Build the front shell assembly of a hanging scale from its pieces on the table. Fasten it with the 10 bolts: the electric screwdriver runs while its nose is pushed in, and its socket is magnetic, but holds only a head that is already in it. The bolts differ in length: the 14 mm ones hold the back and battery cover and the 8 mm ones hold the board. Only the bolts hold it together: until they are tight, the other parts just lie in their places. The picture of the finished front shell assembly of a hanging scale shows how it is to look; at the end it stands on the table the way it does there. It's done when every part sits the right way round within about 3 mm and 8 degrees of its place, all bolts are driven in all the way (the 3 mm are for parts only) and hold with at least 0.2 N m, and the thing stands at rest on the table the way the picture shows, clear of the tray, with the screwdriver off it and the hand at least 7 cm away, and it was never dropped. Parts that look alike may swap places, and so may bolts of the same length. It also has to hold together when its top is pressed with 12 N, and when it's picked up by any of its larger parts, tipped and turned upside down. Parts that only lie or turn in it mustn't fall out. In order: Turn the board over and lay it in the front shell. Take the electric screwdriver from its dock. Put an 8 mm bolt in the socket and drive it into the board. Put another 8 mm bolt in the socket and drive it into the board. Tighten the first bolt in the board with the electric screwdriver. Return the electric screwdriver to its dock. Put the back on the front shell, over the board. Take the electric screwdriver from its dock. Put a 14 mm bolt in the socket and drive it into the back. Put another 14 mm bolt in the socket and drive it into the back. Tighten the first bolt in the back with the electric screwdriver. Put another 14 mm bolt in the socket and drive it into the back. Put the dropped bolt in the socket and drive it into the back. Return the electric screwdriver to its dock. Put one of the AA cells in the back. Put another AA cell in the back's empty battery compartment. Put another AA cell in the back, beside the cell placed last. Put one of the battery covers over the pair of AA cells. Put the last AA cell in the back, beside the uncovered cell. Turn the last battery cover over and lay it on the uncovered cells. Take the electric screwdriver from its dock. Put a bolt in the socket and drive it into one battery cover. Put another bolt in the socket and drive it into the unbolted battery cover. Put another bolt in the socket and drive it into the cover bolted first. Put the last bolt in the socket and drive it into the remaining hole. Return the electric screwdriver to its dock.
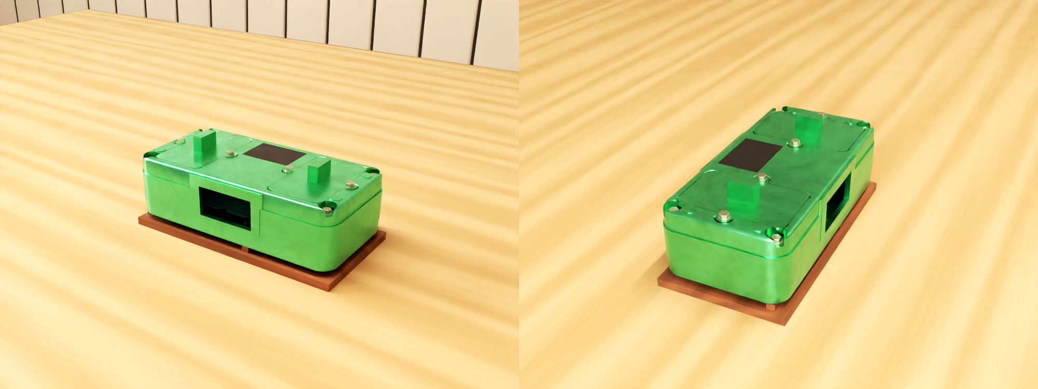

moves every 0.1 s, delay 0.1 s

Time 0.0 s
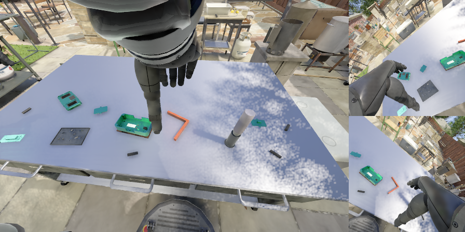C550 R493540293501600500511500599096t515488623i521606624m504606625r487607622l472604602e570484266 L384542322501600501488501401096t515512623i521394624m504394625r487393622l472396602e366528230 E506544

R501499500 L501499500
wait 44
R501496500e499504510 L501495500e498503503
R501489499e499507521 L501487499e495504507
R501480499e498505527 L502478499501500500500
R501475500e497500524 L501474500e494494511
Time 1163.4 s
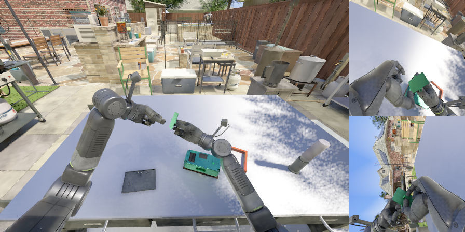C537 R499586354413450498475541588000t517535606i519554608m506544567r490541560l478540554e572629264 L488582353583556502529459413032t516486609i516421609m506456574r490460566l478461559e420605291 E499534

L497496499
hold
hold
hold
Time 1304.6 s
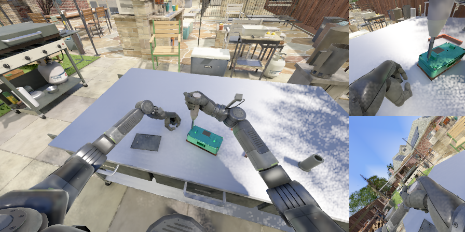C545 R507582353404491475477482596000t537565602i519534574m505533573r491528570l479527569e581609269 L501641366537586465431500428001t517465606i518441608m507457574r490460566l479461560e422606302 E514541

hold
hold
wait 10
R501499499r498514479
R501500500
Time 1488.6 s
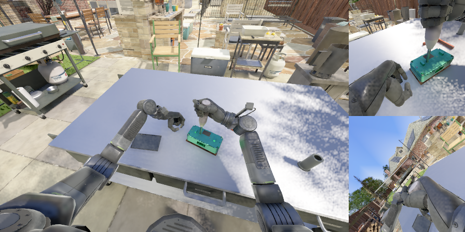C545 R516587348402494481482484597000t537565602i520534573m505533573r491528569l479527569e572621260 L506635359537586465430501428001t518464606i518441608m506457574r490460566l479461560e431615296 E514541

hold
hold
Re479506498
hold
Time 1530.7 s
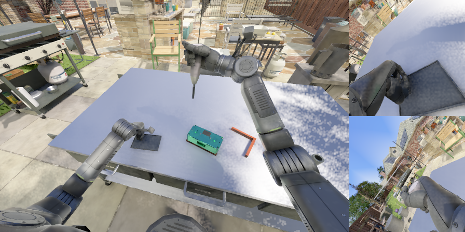C545 R505539368401491486486496599000t537565602i519534573m506533573r491528569l479527569e576588287 L453648358501600501498501400000t517459606i519447607m507456568r490459560l479460554e407621271 E514541

hold
hold
Rl499511478
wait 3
Rm499510483
L500494499t500499499i500500499m500500501r500500501
L500489498t501503500i500497500m499501503r500500502l500501502
L496482496t500505500i499495501m499501504r500500504l500501504
L490479491t500505500i499495501m500501504l500501504
L482476486m500500502
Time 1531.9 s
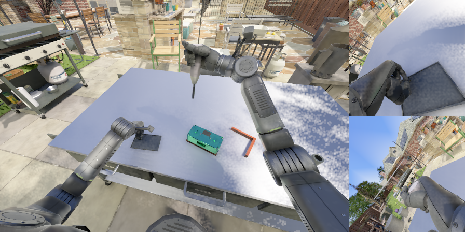C545 R505539368401491486486496599000t537565602i519534573m505533573r491528569l479527568e576588287 L453645358501600501498501400000t518460606i519445607m506457570r490459562l479460556e406620272 E514541

L478476482t500502500m500500502r500500502l500500502
Rm500510483 L480481484m500499502
L486487489
L493493495
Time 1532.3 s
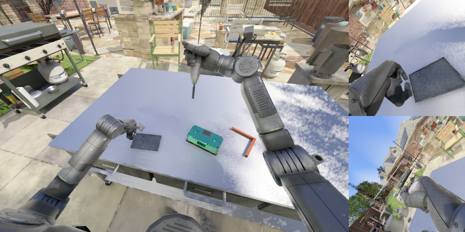C545 R505539368401491486486496599000t537565602i519534573m505533573r491528569l479527568e576588287 L445636352501600501498501400001t517465606i518441608m506457574r490459565l478461560e399616268 E514541

hold
hold
hold
hold
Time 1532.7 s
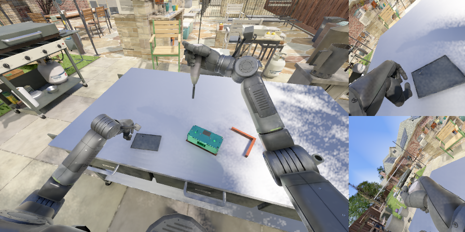C545 R505539368401491486486496599000t537565602i519534573m505533573r491528569l479527568e576588287 L443634351501600501498501400001t517465606i518441608m506456574r490459566l478461560e397615267 E514541

hold
hold
hold
Rm500510484
L501498498
hold
hold
hold
Rl500511477
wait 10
Rm500510483
hold
Rl499511478
hold
hold
hold
hold
hold
hold
hold
hold
Rt498508495
hold
hold
hold
hold
hold
hold
Rt497508496
hold
hold
hold
hold
hold
hold
Rt496508494r498515484 L501500500501500500500
L504503503503499500500
L508508507505497500500
L514514512509496500500
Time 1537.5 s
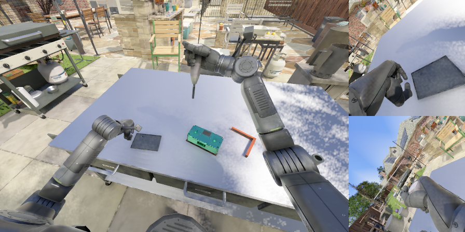C545 R505539368401491486486496599000t537566601i519534573m506533573r491528569l479527568e576588287 L444636352501600503499503400001t517465606i518441608m506456574r490459566l478461560e397616267 E514541

L517518515511495501500
L515517511509496501500
Rl500512477 L509511506506497500500
Rr498516485 L504505502
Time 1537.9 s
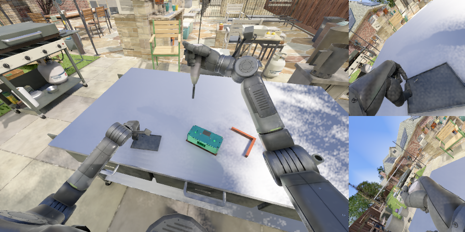C545 R505539368401491486486496599000t537566601i519534573m506533573r491528569l479527568e576588287 L449642357499599515504515401001t517465606i518441608m506456574r490459566l478461560e404621265 E514541

Rt497507496
hold
hold
hold
hold
Rl499511478
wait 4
L502500500
L505503501500499500500
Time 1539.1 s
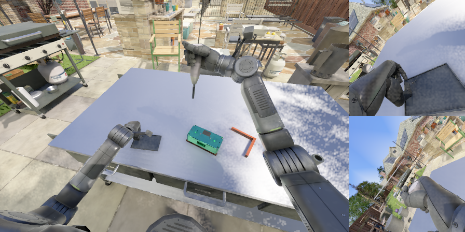C545 R505539368401491486486496599000t537566601i519534573m506533573r491528569l479527569e576588287 L450643358500599516505516401001t517465606i518441608m506456574r490459566l478461560e405622264 E514541

Rt497507496 L508507502
L509509501501498500500
L507510500
L504509499
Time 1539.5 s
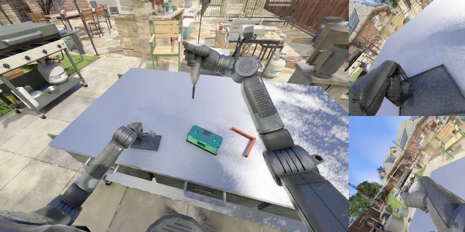C545 R505539368401491486486496599000t537565601i519534573m506533573r491528569l479527569e576588287 L452646359500599517507516402001t517465606i518441608m506456574r490459566l478461560e408624265 E514541

L501506499
hold
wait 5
Lt500495500i500504500
hold
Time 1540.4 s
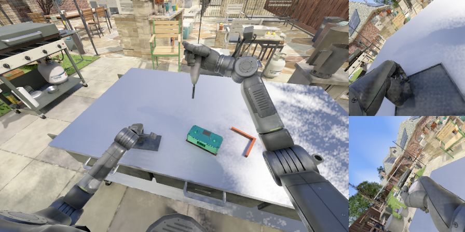C545 R505539368401491486486496599000t537565601i519534573m506533573r491528569l479527569e576588287 L453649359500598517507517402001t517465606i518441608m506456574r490459566l478461560e409625264 E514541

L501501498499500500500i500505500
Rm499510483 L501500498498500500500t500498500i500505500
L501497497497500500500t500498501
L501497498496500500500t500502500i500501500
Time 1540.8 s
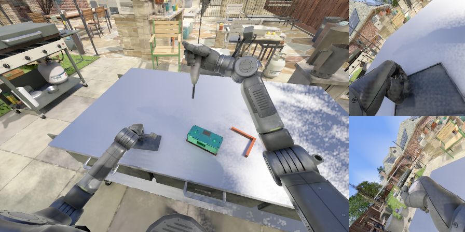C545 R505539368401491486486496599000t537565601i519534573m506533573r491528569l479527569e576588287 L453649359500599517507517402000t517460606i519446608m506456574r490459566l478461560e409625264 E514541

L500498498495500500500t501500498i501502498m500500498r500500499l501500498
L500501498494500500500m500500497r500500497
Rm500510483 L500501498493500500500t500497499i500503499m500500497l501500497
L501500499492500499500m500500497r500500497
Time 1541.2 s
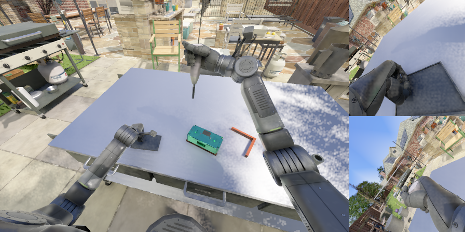C545 R505539368401491486486496599000t537565601i519534573m505533573r491528569l479527569e576588287 L453649358500600509508509401000t518461605i520447607m507456573r490459564l479461558e410624266 E514541

L501501498494500499500t500499500i500501500m500500499r500500499l500500499
L501501498496500500500t500500499i500500499m500500502r500500502l500500501
Lt500501499i500499499m500500502r500500502
Lt500503500i500498500
